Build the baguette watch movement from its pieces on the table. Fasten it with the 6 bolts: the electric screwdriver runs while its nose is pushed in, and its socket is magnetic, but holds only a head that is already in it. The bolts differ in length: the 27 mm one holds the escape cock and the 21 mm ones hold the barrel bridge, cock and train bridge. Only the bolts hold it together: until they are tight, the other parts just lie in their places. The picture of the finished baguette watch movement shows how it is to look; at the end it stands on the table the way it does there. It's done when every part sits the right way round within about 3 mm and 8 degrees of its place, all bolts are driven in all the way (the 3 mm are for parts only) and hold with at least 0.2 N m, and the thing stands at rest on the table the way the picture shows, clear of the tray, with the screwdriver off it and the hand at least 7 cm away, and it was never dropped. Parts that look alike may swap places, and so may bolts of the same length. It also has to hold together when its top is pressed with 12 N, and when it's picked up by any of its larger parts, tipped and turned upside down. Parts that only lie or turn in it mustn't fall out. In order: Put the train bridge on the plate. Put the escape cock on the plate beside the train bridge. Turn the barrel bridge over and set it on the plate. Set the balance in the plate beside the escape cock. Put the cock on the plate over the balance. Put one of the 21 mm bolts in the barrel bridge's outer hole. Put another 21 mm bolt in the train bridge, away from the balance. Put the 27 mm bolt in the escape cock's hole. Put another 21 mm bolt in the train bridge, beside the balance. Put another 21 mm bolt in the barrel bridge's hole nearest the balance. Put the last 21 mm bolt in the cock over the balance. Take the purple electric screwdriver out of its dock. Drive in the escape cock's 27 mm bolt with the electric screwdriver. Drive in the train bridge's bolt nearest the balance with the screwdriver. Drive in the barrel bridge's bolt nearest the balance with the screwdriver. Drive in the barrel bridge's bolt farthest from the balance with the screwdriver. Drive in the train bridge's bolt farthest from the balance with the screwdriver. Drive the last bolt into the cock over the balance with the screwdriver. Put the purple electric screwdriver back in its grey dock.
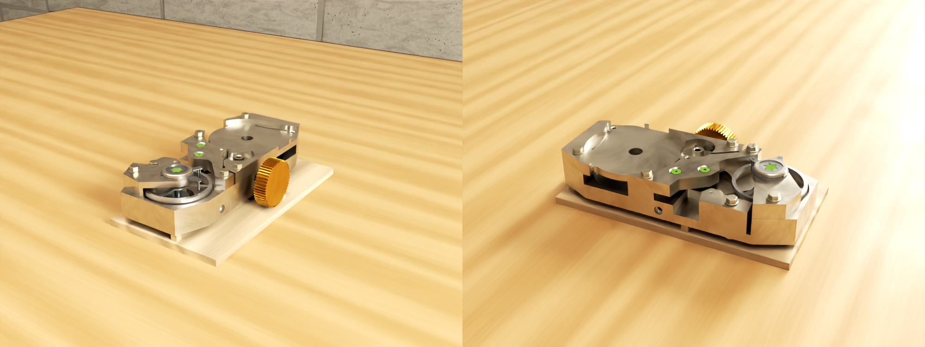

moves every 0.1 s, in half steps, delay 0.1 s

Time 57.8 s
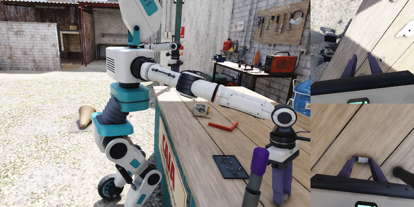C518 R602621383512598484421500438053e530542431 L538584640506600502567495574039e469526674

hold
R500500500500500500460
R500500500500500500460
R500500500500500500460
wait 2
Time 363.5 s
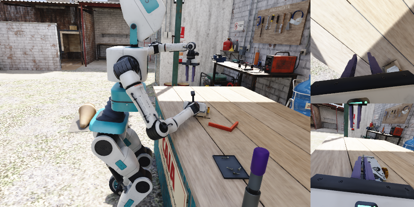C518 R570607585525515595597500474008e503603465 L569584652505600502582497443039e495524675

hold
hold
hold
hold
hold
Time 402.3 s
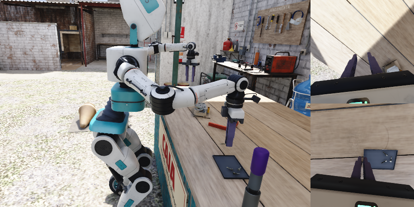C518 R579608448503600504492504400008e506554422 L569584653505600502582497443039e495524675

R500472612523472483500
R498474612527468479500
R493478610529466477500
R494480612527466475500
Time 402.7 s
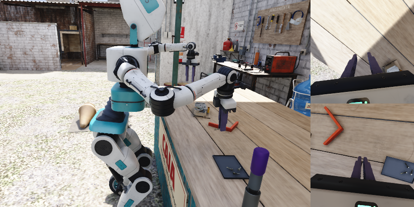C518 R579602472514596523516521403008e506556422 L569584652505600502582497443039e495524675

R496480614527468473500
R496480614525468471500
R494482612524468467500
R492484613524470465500
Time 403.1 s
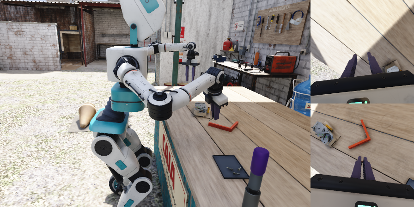C518 R578597497525586544544531416008e504559422 L569584652505600502582497443039e495524675

R489482611522472463500
R487482609520474463500
R483486609520476461500
R483490607520476459500
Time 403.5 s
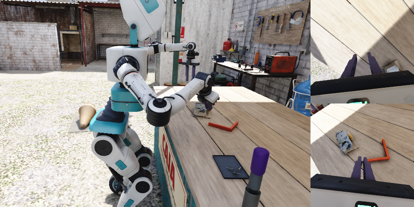C518 R575593522536569563569527432008e503566424 L569584652505600502582497443039e495524675

R483490605520478457500
R485494605518482457500
R485498605516484459500
R487502603514486463500
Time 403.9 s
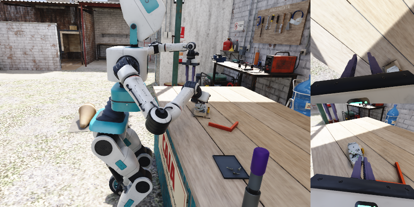C518 R571592545543546577584510447008e503577430 L569584652505600502582497443039e495524675

R487510601510490469500e505562564
R489522591507496478500
R494536572503498488500
R498544546
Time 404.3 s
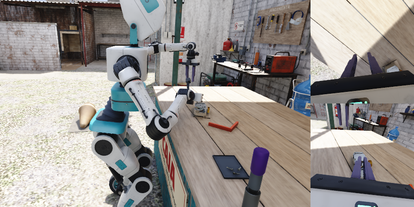C518 R568595566546531583588496453008e504591444 L569584652505600502582497443039e495524675

R499540520
R498528504500500500500
hold
hold
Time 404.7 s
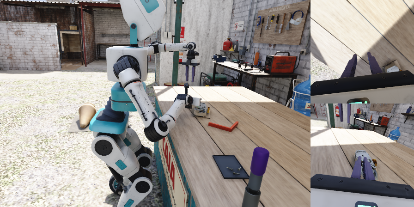C518 R568602571546531583588495453008e502596449 L569584652505600502582497443039e495524675

hold
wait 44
R500506498
R500512498
R500514498
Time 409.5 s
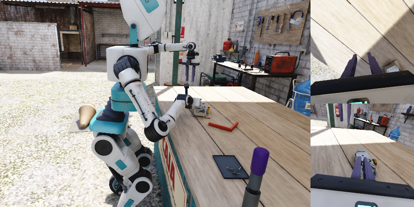C518 R568602570546531583588495453008e502596449 L569584652505600502582497443039e495524675

R500512498
R500508500
R500504502
R500504504
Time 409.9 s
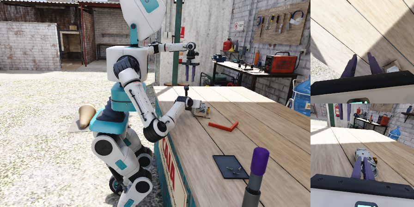C518 R568604570546530583588495453008e501596449 L569584652505600502582497443039e495524675

hold
R500504502
R500502502
R500500500504500496500
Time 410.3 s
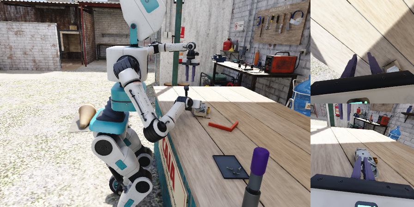C518 R568605571546531583588495453008e501597449 L569584652505600502582497443039e495524675

R498500498512500491500
R498500496512500493500
hold
L500500500
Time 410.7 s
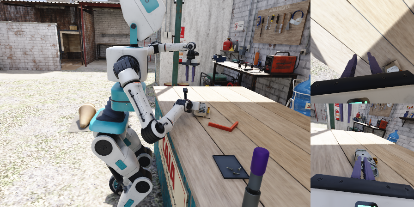C518 R568605570547524585588494453008e499597448 L569584652505600502582497443039e495524675

hold
hold
hold
hold
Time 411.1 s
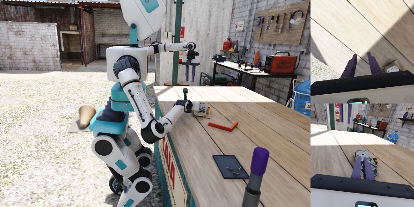C518 R568605570547524585588494453008e499597448 L569584652505600502582497443039e495524675

hold
hold
hold
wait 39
R498504498506500498500
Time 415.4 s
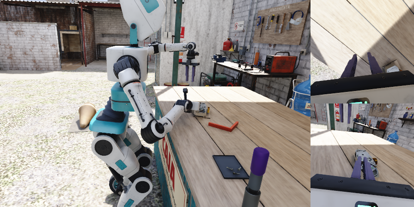C518 R568605570547524585588494453008e499597448 L569584652505600502582497443039e495524675

R498506496514500495500
R498510496516500495500
R500512496514500495500
R498510498510500496500
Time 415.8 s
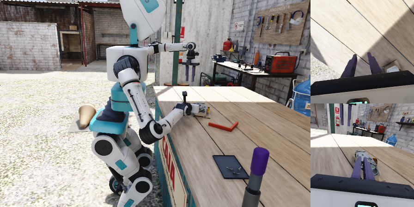C518 R568606569548516586588496452008e497597447 L569584652505600502582497443039e495524675

R498508498504500498514
R500504500500500500508
R500502500500500500500
hold
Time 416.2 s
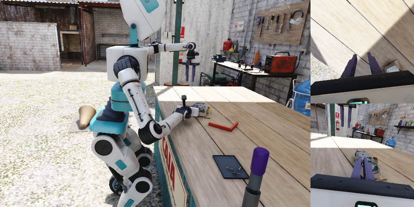C518 R568608569548511587588496452008e496597446 L569584652505600502582497443039e495524675

hold
hold
hold
hold
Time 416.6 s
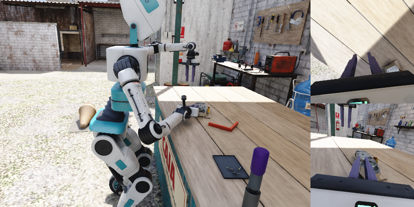C518 R568608569548511587588496452016e496597446 L569584652505600502582497443039e495524675

hold
hold
hold
hold
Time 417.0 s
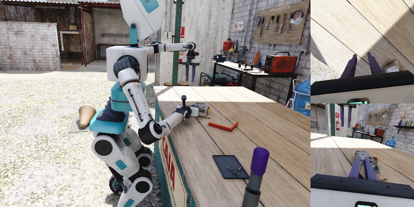C518 R568608569548511587588496452016e496597446 L569584652505600502582497443039e495524675

hold
hold
hold
hold
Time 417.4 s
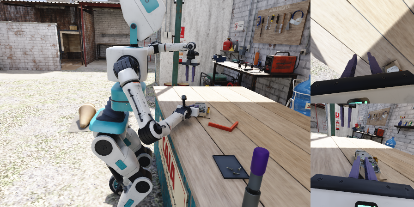C518 R568608569548511587588496452016e496597446 L569584652505600502582497443039e495524675

hold
hold
hold
hold
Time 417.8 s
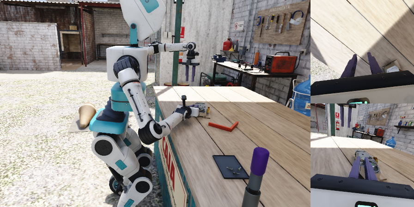C518 R568608569548511587588496452016e496597446 L569584652505600502582497443039e495524675

hold
hold
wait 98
R500498500
R498486498
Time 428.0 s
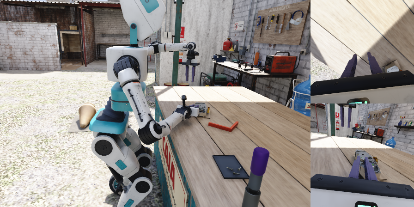C518 R568608569548511587588496452016e496597446 L569584652505600502582497443039e495524675

R496470492
R494462468500502502500
R497464438500504506500
R500472416501508516500e477456433
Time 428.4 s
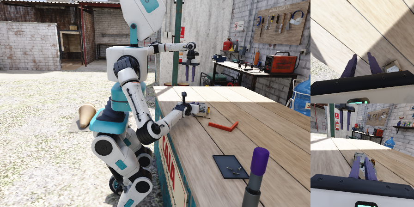C518 R567602564549512586587497451016e494596443 L569584652505600502582497443039e495524675

R503480404501516526500
R507488400504524538500e444478453
R511490399508534546500
R513494401513542551500e433510489
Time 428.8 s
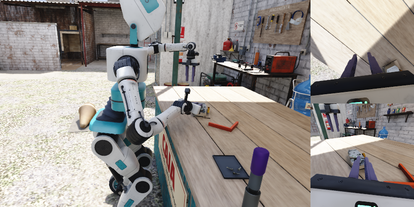C518 R568598543557523579578517439016e486589430 L569584652505600502582497443039e495524675

R513498399517550555500
R513498397521554557500e450518508
R511502395525558557500
R513504395529560555500e473514511
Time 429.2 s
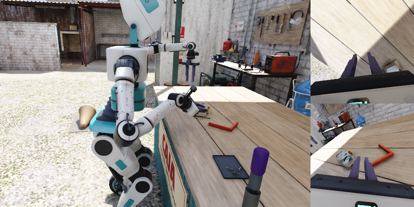C518 R570597520569540560537552423016e473591429 L569584652505600502582497443039e495524675

R515508397533560552500
R515510399535560550500
R513510401535560550500
R513508401535558550500e526504505
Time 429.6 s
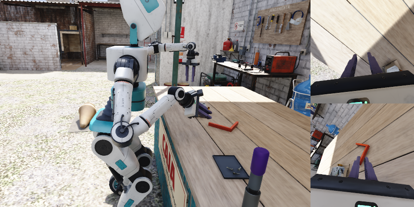C518 R573598498573556540479573435016e469593431 L569584652505600502582497443039e495524676

R513508399535558550500
R513510397535560550500
R513508399533560550500
R511508399531558551500
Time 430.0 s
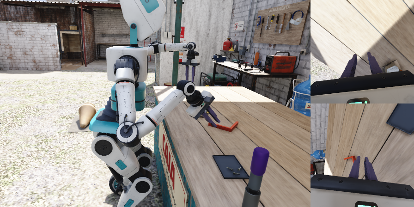C518 R575600476563573527431568475016e475593432 L569584652505600502582497443039e495524675

R509510399529558553500
R511514399523558553500e554442467
R513514401517558553500e547410448
R511514397512556549500e544410456
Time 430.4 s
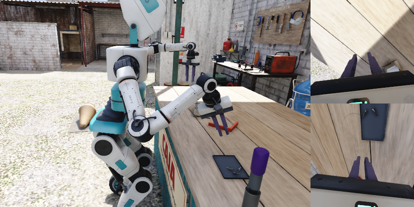C518 R578603454540589521409535522016e488585428 L569584652505600502582497443039e495524675

R509518395506554546500e545428478
R509524397502546538500
R511524399499534528500
R512536411497522518500
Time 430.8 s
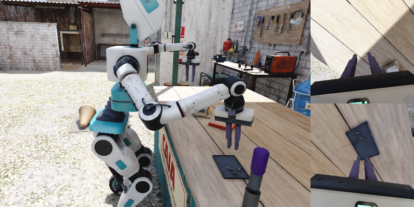C518 R580607432516598515418504557016e498569423 L569584652505600502582497443039e495524675

R510548427497514510500
R508550454496506504500
R505542480
R504528496
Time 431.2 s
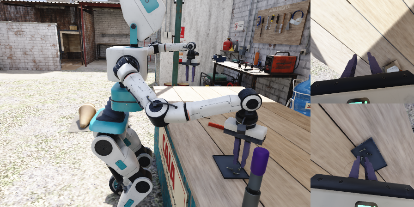C518 R581616418509599513423498564016e504567425 L569584652505600502582497443039e495524675

R502514502
R502504502
hold
hold
hold
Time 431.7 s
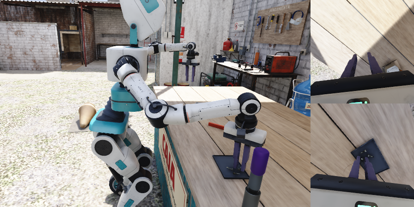C518 R582618418509599512423499564016e503568425 L569584652505600502582497443039e495524675

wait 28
R500506500
R500512502
R498512502
R498508502500502500500
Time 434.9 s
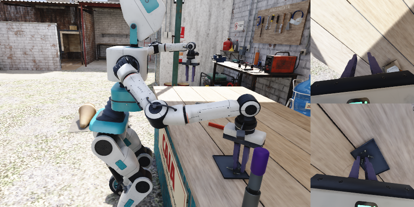C518 R581620418509599512423499564016e503568425 L569584652505600502582497443039e495524675

R498504502500504498500
R496502504500508498500
R494502504500510500500
R494502504500508502500
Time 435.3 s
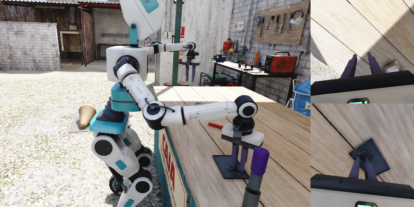C518 R581621419511599512426500567016e501569424 L569584652505600502582497443039e495524675

R496502502500506502500
R498500502500502500500
hold
hold
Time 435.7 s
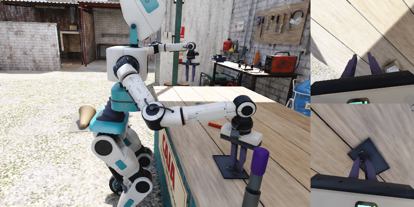C518 R580621420511599511428500569016e500570424 L569584652505600502582497443039e495524675

hold
hold
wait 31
R500500500500502500500
R502502498500508500500
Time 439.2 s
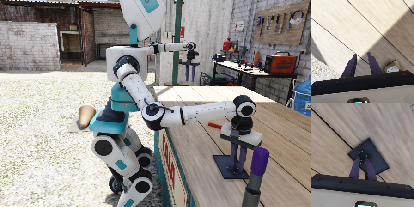C518 R580621420511599512428500569016e500570424 L569584652505600502582497443039e495524675

R504502496500512500500
hold
R502502500
R500502500500500500484
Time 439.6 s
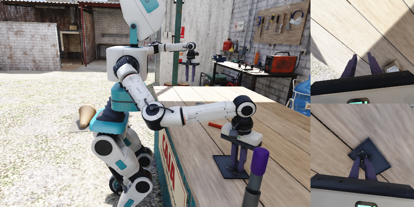C518 R581621419511599511432500573016e500570424 L569584652505600502582497443039e495524675

hold
hold
hold
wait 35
R500494502
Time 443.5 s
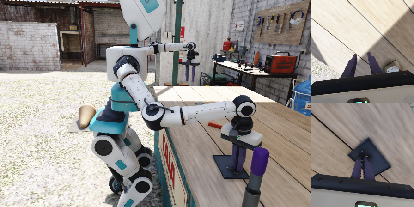C518 R580621419511599511432500573008e500570424 L569584652505600502582497443039e495524675

R500476502
R500456510500498498500
R500444534500494498500
R501444560502484496500
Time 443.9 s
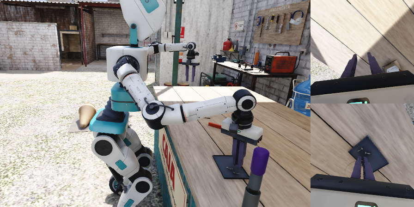C518 R580615421512599511431500573008e500569424 L569584652505600502582497443039e495524675

R504458580504470492500e502486494
R508472590505454488500
R511478592505440482500
R511482596505430476500
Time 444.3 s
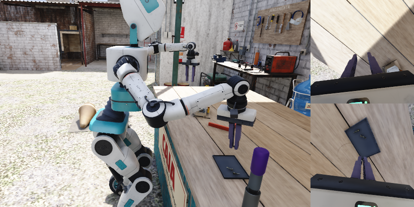C518 R582606439516597516414505551008e501567423 L569584652505600502582497443039e495524675

R511488598504424470500
R513490599502422466500
R515488601500422464500
R515488605498424462500
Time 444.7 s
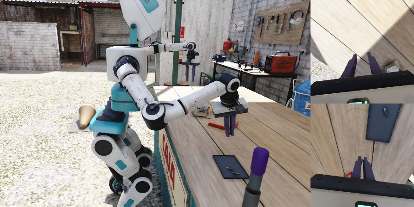C518 R584603460525592529404527497008e500570424 L569584652505600502582497443039e495524675

R515484607496426458500
R513482607494428456500
R511482608494432454500
R509482606492434452500
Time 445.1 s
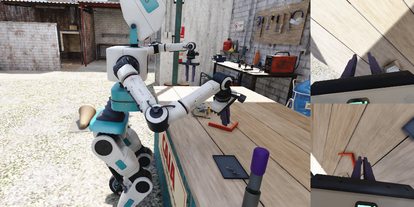C518 R588600484533585542433552447008e503574428 L569584652505600502582497443039e495524675

R505484606490436450500e511528525
R503484606489438448500
R501486604487440447500
R499488602487444445500
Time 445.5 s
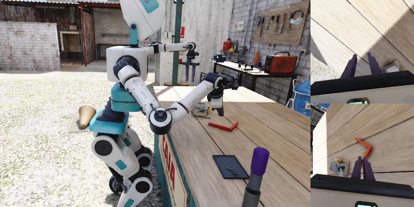C518 R589596508540575553488562422008e506579433 L569584652505600502582497443039e495524675

R495488606485446445500
R491488607483448443500
R491490605483450439500
R489496601483454439500
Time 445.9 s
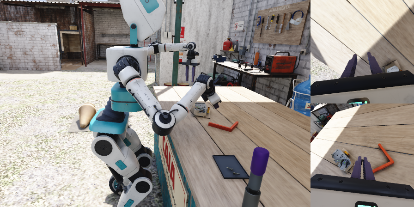C518 R588593531547563562545544422008e509583439 L569584652505600502582497443039e495524675

R489502601483460443500
R489506603486466451500
R493510604488474461500
R495518594491482472500
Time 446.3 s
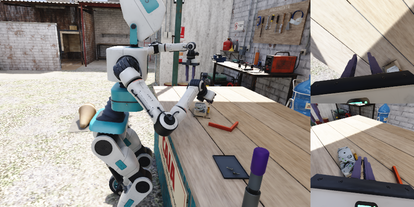C518 R585594554551551570577510437008e511588448 L569584652505600502582497443039e495524675

R496534574495490484500
R498542550498496492500
R499540522
R498528504
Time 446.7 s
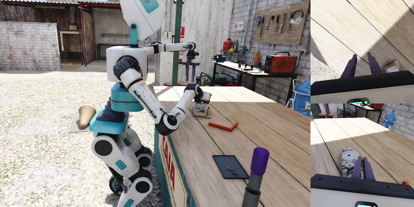C518 R585601569551548571582498443008e514593459 L569584652505600502582497443039e495524675

R500514498
hold
hold
hold
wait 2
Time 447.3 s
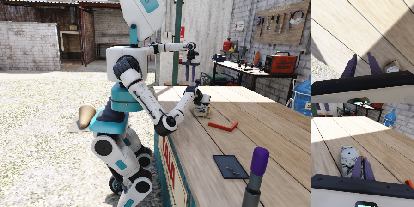C518 R585604568551548571582498442008e512594459 L569584652505600502582497443039e495524675

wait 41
R498504498
R498510496502500502500
R500512498
R502510500
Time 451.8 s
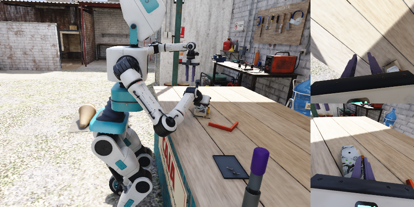C518 R584605568551548572582500442008e512595459 L569584652505600502582497443039e495524675

R500506500
R500504500
hold
R500504502
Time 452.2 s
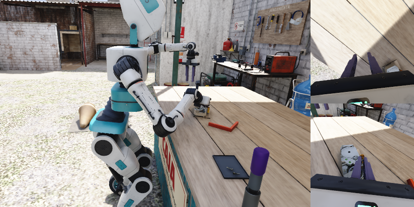C518 R585606568551548572582500442008e511595459 L569584652505600502582497443039e495524675

R500502502
R502500502
R500500500506500496500
R498500498512500491500
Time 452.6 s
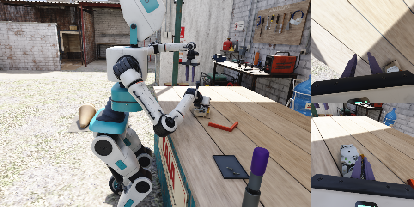C518 R585606568551547572582500442008e511595459 L569584652505600502582497443039e495524675

R498502498510500494500
hold
R500498500
hold
